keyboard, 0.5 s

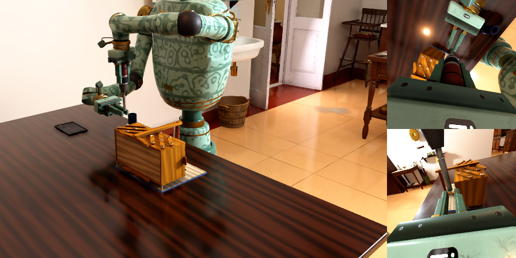R -279 584 1707, 75 12 -65, -65 0 -76, 16. L -272 443 1702, 0 100 0, 52 0 86, 35. Base. Camera 757, 0 36 93, 100 -1 0

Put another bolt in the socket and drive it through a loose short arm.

R> a8 f3 w7 L> d1 r11 s2 x10
